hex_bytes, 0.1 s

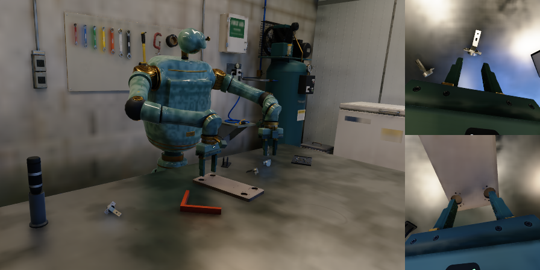R 38 402 1177, 0 100 1, -64 0 -77, 64. L 341 378 1406, 2 100 -9, 96 0 29, 38. Base. Camera 447, 1 21 98, 100 -4 0

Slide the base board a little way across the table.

7F58008188008008006AA800800800800800800A68800800800
